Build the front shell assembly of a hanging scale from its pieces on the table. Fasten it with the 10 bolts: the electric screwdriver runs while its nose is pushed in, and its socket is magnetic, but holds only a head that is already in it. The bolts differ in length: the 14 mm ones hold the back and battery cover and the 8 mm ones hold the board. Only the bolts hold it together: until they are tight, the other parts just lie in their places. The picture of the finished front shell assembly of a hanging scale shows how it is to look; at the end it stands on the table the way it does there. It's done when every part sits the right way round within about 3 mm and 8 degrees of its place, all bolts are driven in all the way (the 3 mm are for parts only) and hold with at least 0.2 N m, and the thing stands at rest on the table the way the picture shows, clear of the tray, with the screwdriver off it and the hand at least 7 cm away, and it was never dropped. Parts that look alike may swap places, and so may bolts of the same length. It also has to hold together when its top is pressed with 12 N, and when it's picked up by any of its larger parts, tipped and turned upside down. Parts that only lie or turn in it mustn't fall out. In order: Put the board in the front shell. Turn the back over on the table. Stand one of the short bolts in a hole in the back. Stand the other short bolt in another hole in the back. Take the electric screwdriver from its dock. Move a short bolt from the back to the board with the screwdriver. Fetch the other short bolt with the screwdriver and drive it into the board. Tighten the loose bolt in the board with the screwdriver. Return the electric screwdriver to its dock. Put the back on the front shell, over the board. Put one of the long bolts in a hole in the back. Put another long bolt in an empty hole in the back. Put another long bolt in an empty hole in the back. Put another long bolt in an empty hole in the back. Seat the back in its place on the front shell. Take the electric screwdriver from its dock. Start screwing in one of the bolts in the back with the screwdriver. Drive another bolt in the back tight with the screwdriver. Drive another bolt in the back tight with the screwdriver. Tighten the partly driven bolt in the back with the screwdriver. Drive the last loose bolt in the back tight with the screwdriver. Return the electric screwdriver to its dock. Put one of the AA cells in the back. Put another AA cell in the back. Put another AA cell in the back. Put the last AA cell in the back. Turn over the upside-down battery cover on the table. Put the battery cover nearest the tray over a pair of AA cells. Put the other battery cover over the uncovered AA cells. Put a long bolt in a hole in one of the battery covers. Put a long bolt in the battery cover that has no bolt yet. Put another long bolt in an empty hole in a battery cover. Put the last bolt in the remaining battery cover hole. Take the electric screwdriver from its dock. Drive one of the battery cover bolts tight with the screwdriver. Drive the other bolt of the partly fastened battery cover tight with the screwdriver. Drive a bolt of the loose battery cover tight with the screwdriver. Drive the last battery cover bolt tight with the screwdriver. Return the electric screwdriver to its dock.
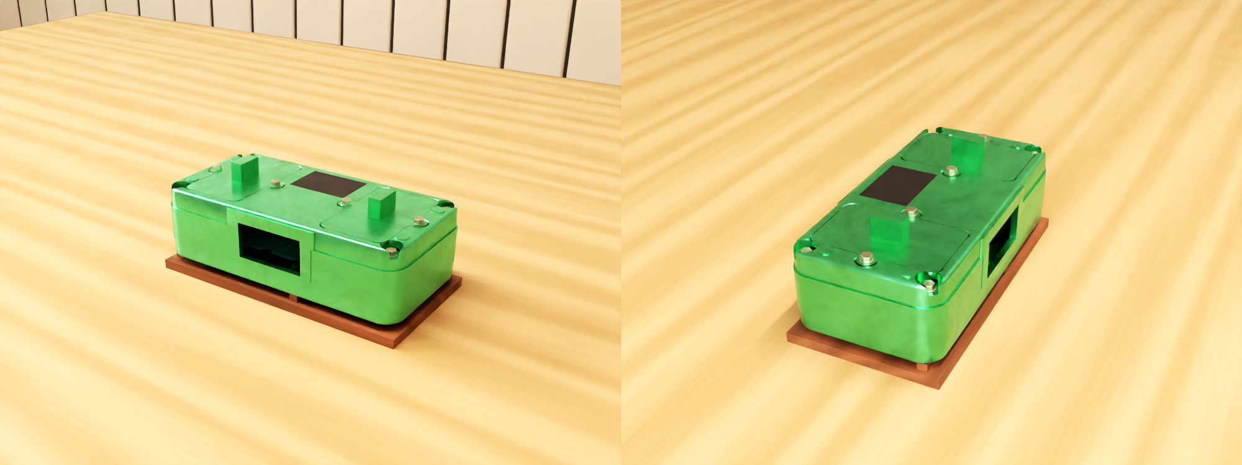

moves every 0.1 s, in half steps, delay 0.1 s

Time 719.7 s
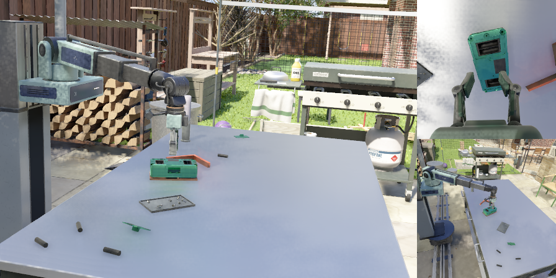C513 R474614683500600502505498600055e457556699

R494498423498576499460
R495506422498580499460
R493510421497582501480
R493514421499584502500
R493516418499584502500
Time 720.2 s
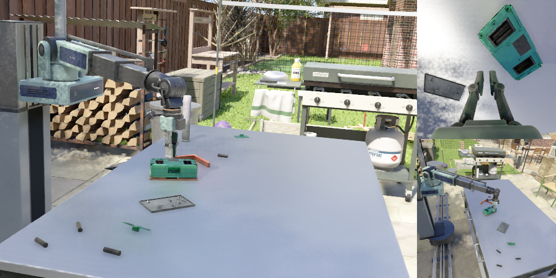C513 R474614667502600501557498582012e456555685

R493518418500584500500
R493518418498584499500
R492520420497582501500
R493520421499582502500
R490520421499584502500
